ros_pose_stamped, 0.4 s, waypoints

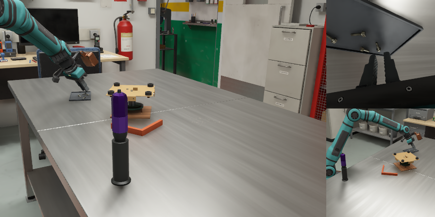R 641 693 34, 53 20 -82, -36 93 0, 14. Base. Camera 198 -794 398, 49 82 -29, 86 -51 2
pose: {position: {x: 0.6406, y: 0.6927, z: 0.0337}, orientation: {x: -0.174, y: 0.938, z: 0.054, w: 0.294}}
gripper: {position: 0.0141}
base: {forward: 0.0000, left: 0.0000, turn_left: 0.000}

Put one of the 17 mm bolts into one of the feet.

pose: {position: {x: 0.6402, y: 0.6917, z: 0.0163}, orientation: {x: -0.174, y: 0.938, z: 0.054, w: 0.294}}
base: {forward: -0.0001, left: -0.0002, turn_left: 0.000}
